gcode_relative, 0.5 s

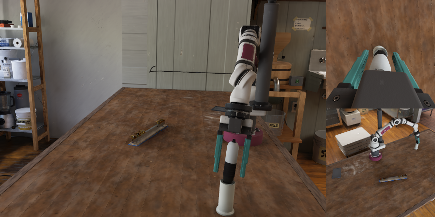R 137 577 121, 11 31 -94, 97 -23 3, 56. Camera 251 1308 470, 8 -96 -25, -100 -9 2

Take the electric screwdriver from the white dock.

G91 G1 X0.0 Y0.0 Z0.0 A0.0 B0.0 C0.0 S17.4
